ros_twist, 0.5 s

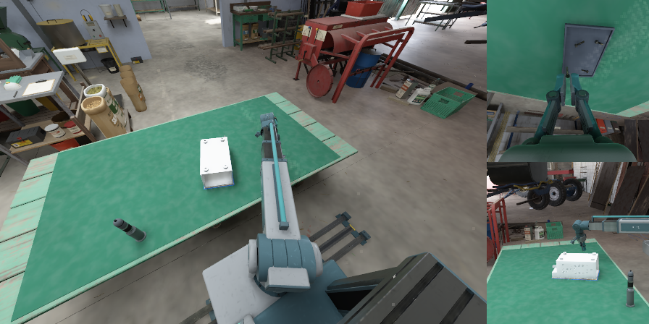R 558 -374 74, -22 -20 -95, 54 -84 5, 6. Base. Head -28 50. Camera 23 133 806, 57 -31 -76, -47 -88 0

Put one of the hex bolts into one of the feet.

twist: {linear: {x: 0.090, y: 0.166, z: 0.088}, angular: {x: -0.52, y: 0.27, z: 0.39}}
gripper: {position: 0.000}
cmd_vel: {linear: {x: 0.000, y: 0.000}, angular: {z: 0.000}}
head: {pan: 0.00, tilt: 0.00}
